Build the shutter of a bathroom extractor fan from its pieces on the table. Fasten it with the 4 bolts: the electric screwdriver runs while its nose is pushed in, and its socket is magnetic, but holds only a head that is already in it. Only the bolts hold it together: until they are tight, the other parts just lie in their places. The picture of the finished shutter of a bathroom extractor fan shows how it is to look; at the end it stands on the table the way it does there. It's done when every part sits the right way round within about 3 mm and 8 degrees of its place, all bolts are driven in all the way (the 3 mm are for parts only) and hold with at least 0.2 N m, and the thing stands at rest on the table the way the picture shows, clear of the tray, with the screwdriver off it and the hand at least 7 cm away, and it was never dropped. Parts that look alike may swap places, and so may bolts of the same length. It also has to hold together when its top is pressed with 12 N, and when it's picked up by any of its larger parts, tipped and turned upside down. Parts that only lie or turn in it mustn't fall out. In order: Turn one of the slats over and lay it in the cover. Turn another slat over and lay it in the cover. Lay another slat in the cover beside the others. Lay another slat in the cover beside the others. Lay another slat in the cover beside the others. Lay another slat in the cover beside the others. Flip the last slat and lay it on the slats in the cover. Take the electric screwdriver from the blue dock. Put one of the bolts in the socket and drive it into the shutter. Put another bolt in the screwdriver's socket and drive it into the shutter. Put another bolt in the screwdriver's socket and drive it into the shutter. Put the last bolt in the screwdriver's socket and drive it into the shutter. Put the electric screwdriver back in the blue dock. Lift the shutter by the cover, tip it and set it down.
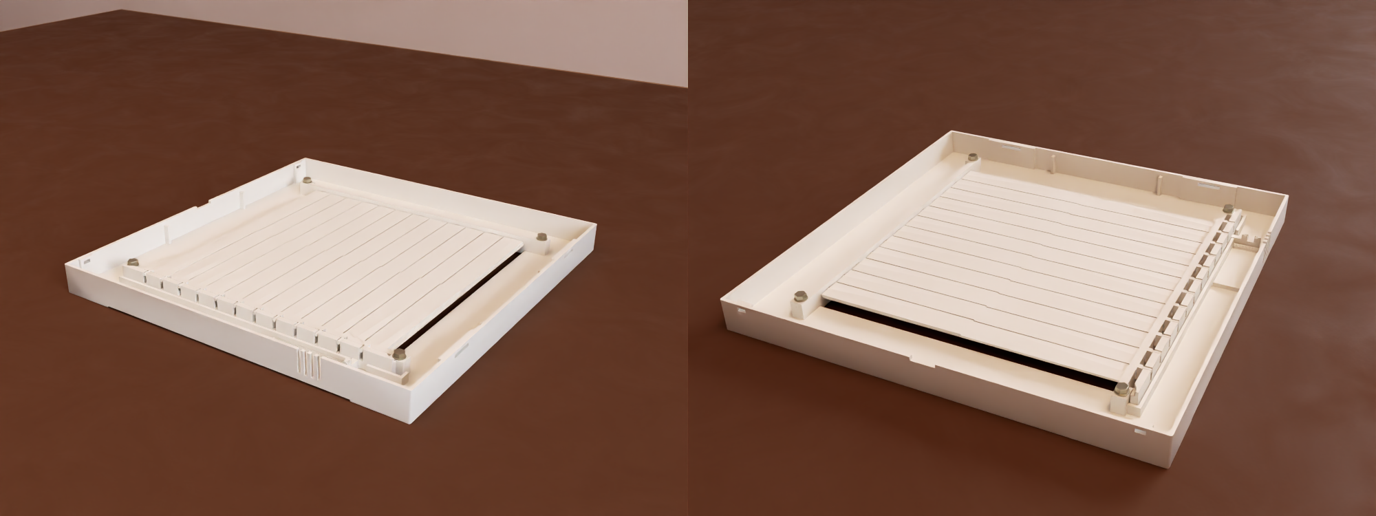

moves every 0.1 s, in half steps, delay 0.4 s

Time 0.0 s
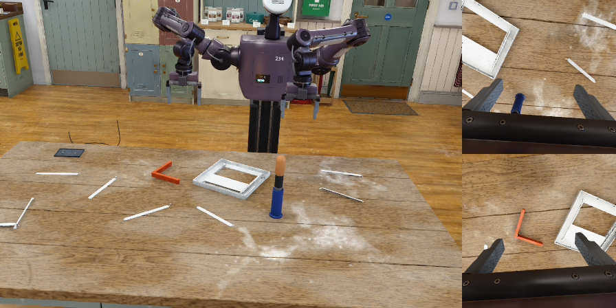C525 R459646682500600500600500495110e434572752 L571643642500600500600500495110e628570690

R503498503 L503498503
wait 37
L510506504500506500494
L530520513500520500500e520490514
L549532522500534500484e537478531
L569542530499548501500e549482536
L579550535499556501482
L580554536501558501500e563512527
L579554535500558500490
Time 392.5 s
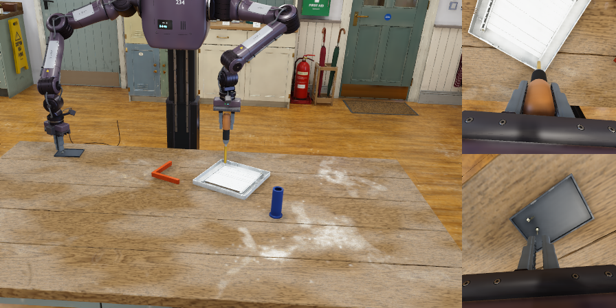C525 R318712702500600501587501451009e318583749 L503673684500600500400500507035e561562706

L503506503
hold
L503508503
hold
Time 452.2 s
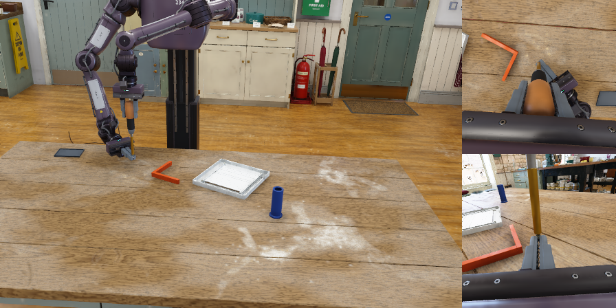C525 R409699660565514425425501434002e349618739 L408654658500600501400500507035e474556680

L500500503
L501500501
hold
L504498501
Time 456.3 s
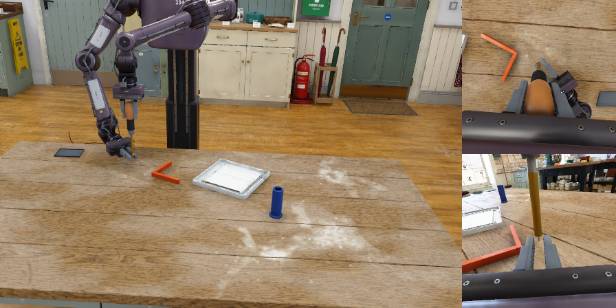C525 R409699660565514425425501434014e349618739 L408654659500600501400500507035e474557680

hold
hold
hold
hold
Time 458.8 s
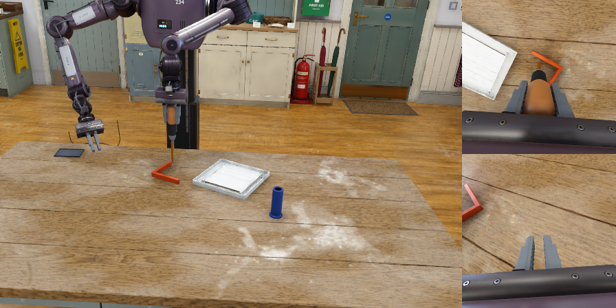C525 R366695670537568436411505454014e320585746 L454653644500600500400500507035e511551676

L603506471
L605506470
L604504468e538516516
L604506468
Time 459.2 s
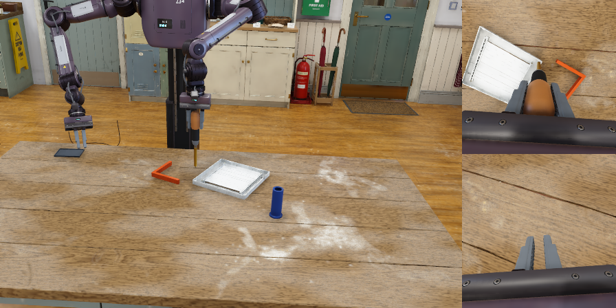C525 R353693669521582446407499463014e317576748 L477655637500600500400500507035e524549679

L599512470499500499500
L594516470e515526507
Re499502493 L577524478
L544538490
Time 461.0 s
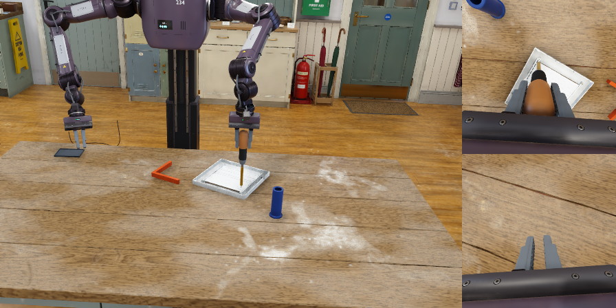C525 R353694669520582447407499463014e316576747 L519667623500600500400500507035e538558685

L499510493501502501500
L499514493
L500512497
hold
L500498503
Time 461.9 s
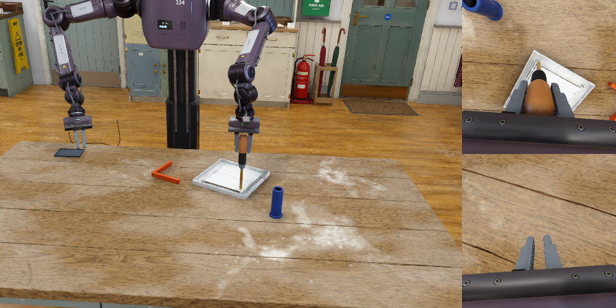C525 R353694669520582447407499463014e316576747 L519670621500600501400500508035e535561684

hold
L501498504
L501500504
L503502503
L503502503
L501502504
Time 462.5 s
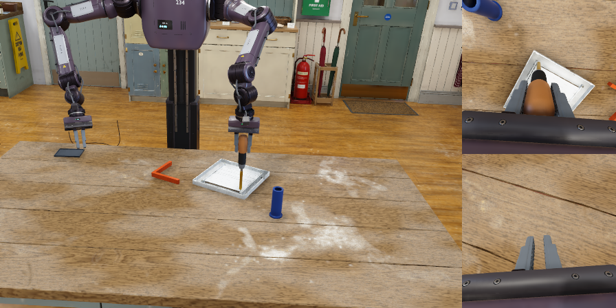C525 R353694669520582447407499463014e316576747 L518670621500600500400500508035e535561684

hold
L501498504
hold
hold
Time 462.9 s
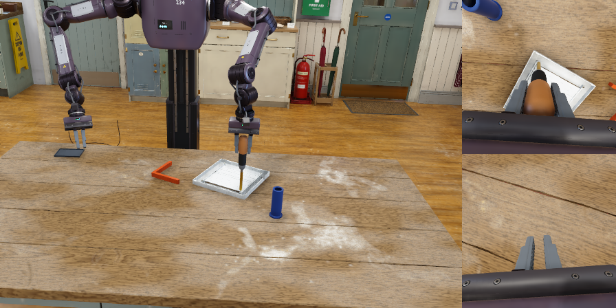C525 R353694669520582447407499463014e316576747 L519671621500600500400500508035e535562684

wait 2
L500498503
L500504503
L501508504
L501506504
L501508504
L501510504
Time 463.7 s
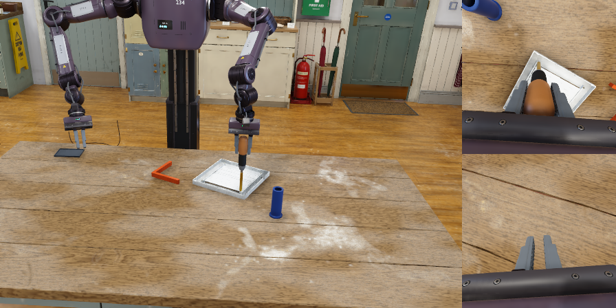C525 R353694669520582447407499463014e316576747 L519672621500600500400500508035e535562684

L501510504
L501510504
L501512504
hold
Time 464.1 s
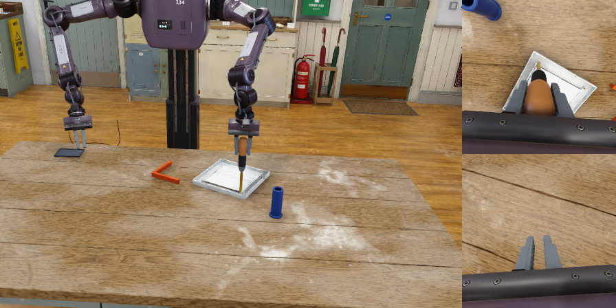C525 R353693670521582447407499463014e316576747 L519673621500600500400500508035e534563683

L501512504
hold
L501514504
hold
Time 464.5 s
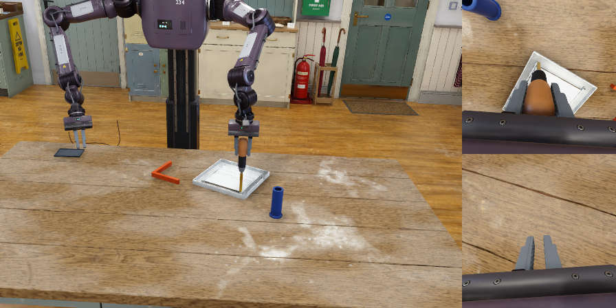C525 R353694670521582447407500463014e316576747 L519674621500600500400500507035e533564683

hold
hold
hold
hold
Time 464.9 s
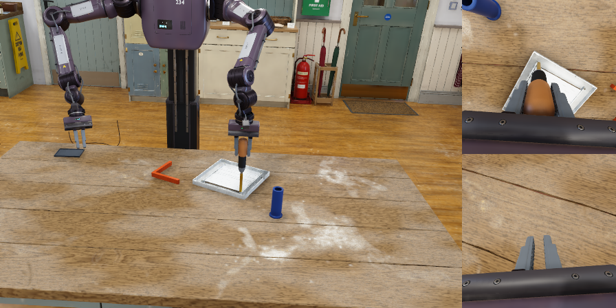C525 R353694670521582447407500463014e316576747 L518674621500600501400500507035e533564683

hold
Le507532507
hold
hold
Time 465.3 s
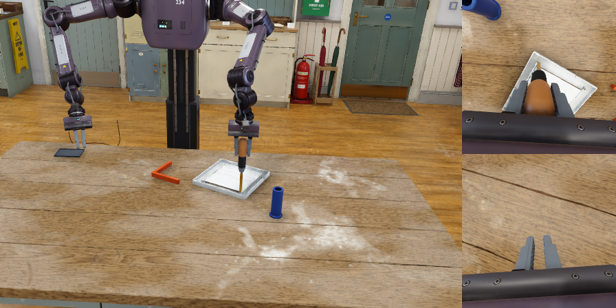C525 R353694670521582447407500463014e316576747 L518674621500600501400500507035e533564683

L503512506
hold
L501514504
hold
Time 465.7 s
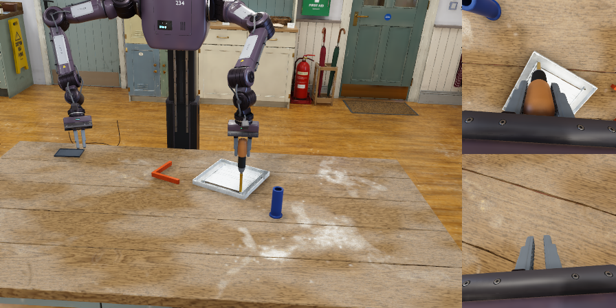C525 R353694670521582447407500463014e316576747 L518674621501600501400501507035e534567683

hold
L503514506
hold
hold
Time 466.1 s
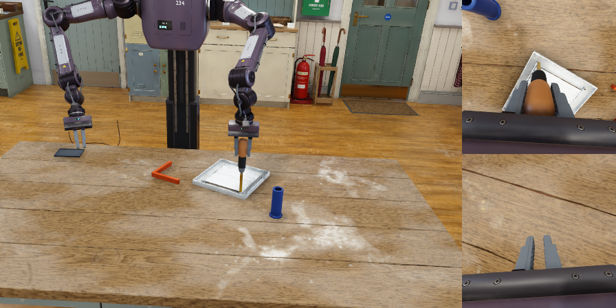C525 R353693670521582447407499463014e316576747 L518674621500600501400500507035e534567684

hold
L501514504
hold
hold
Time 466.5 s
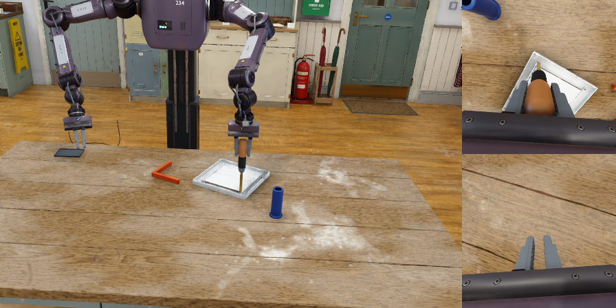C525 R353694670521582447407500463014e316576747 L518674621500600500400500507035e534567684

L503516506
L503514506
hold
hold
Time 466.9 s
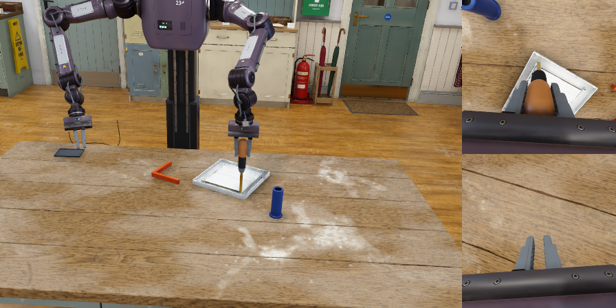C525 R353694670521582447407500463014e316576747 L518674621500600501400500507035e534568683

hold
hold
hold
hold
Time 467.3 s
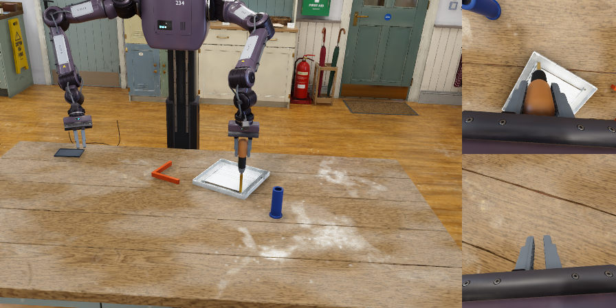C525 R353694670521582447407500463014e316576747 L519675621500600500400500506035e534568684

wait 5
L501516504
hold
hold
hold
hold
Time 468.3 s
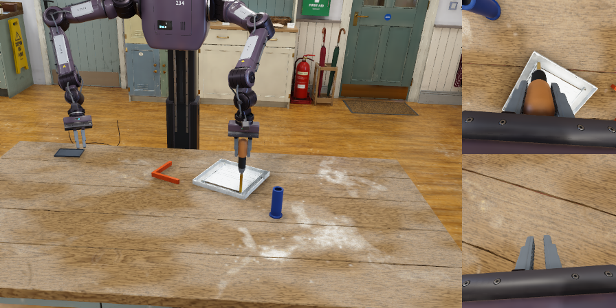C525 R353694670521582447407500463014e316576747 L518675621500600501400500507035e534568684

hold
Le506544511
hold
hold
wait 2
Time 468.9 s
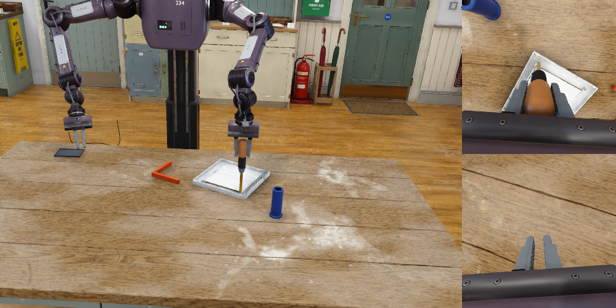C525 R353694670521582447407499463014e316576747 L518675621500600501400500507035e533568683

hold
hold
hold
hold
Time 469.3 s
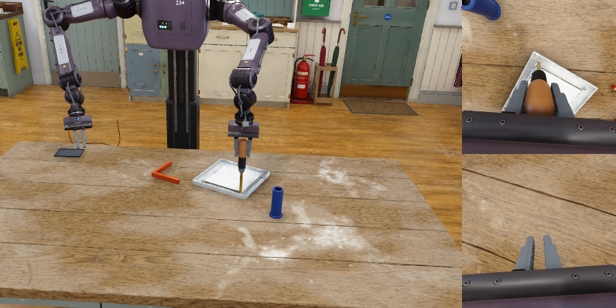C525 R353693670521582447407499463014e316576747 L518675621500600501400500507035e535572685

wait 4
L503512506
L503504506
L500496506500500500500
L491496506500498494500
L482502507499500487500
L473504507497500480500
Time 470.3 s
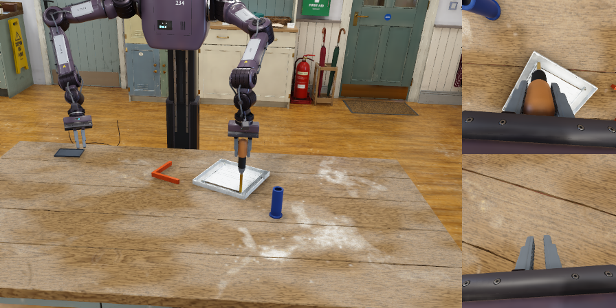C525 R353694670521582447407500463014e316576747 L518675621500600501400500508035e535572685

L467506507499500476500
L466508505499500476500
L466510505499500476500
L467514507497500475500
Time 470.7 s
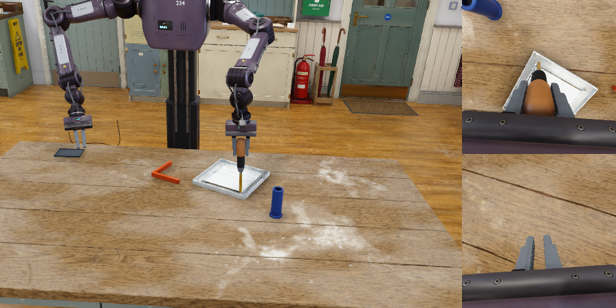C525 R353693669520582447407499463014e316576747 L516674621506600500400506507035e534571684

L467516507497502475500
L470516507499502476500
L477506505499500482500
L491478506499500496500
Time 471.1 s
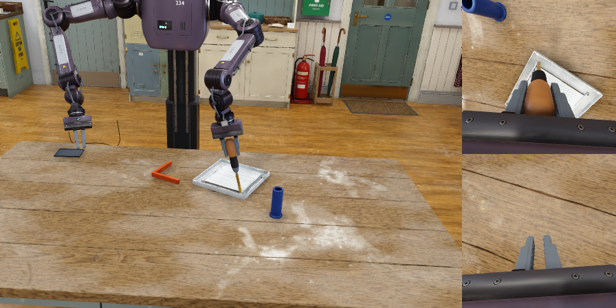C525 R353694669520582447407499463014e316576747 L508675621525597499403525507035e522573680

L504446504500500511500
L518422502500500520500
L531416503501500524500e579432506
L541416502503498528500e580424516
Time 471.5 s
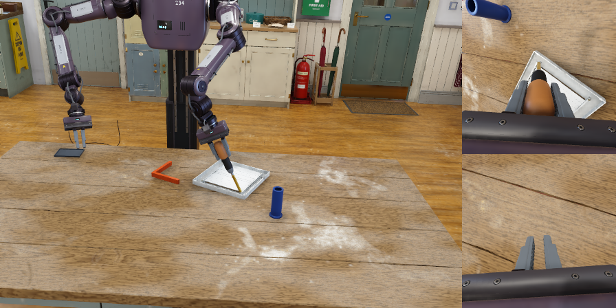C525 R353694670521582447407500463014e316576747 L501677622543590498410543507035e505577678

Re504502493 L548416500503498531500e579424526
L552418499501500533500
L550424496501500530500e561458533
L541446502503500523500
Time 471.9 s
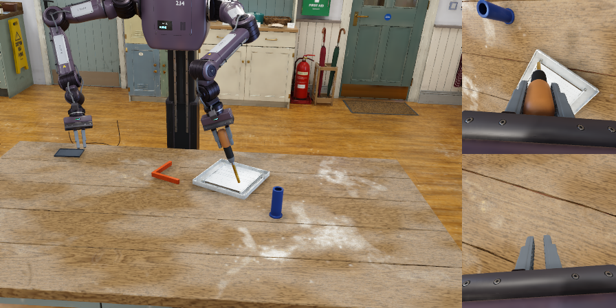C525 R354693669520582447407499463014e316576748 L504663622530595498405531507035e521565678

L527456499500500517500
L513478502500500508500
L503492503
hold
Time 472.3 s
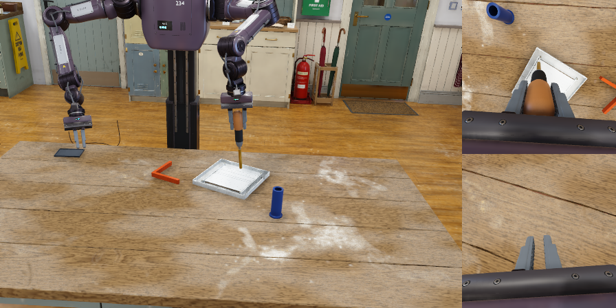C525 R353694670520582447407500463014e316576747 L515646622507600499400507507035e539552686

hold
hold
hold
hold
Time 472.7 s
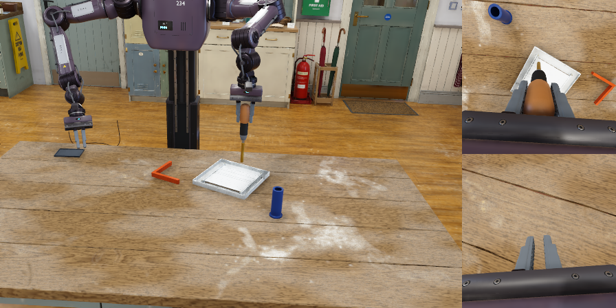C525 R353693669520582447407499463014e316576747 L519641621499600500400499507035e543550689

hold
hold
hold
hold
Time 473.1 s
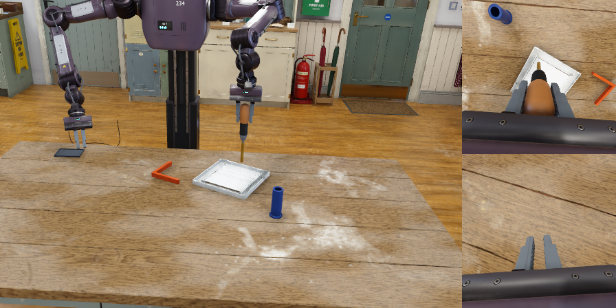C525 R353693669520582447407499463014e316576747 L519641621499600500400499507035e543550689

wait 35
B503502500
B510507500
B520514500
B530521500
B537526500
B541529500
